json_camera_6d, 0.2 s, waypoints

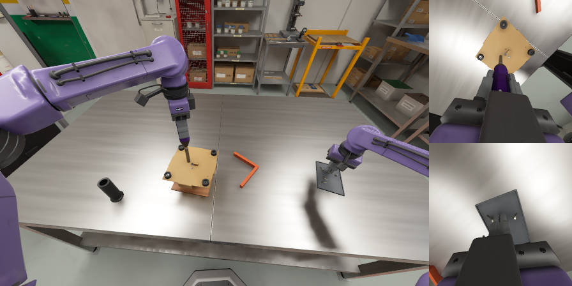R 497 111 670, 5 62 78, 85 39 -37, 3. L -102 -41 502, 0 71 70, 30 67 -68, 34. Base. Head -3 45. Camera 582, 0 -71 -71
{"right": {"position": [0.497, 0.111, 0.670], "rotation": [0.531, -0.678, 0.508, 0.846, 0.388, -0.366], "gripper": 0.003}, "left": {"position": [-0.102, -0.041, 0.502], "rotation": [0.955, -0.209, 0.210, 0.296, 0.670, -0.681], "gripper": 0.034}, "base": [0.000, 0.000, 0.000], "head": [-0.046, 0.786]}

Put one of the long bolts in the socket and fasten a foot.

{"right": {"position": [0.371, 0.113, 0.605], "rotation": [0.695, -0.291, 0.657, 0.621, 0.704, -0.345], "gripper": 0.000}, "left": {"position": [-0.038, -0.044, 0.417], "rotation": [0.668, -0.528, 0.524, 0.744, 0.473, -0.472], "gripper": 0.024}, "base": [0.000, 0.000, 0.000], "head": [-0.049, 0.786]}
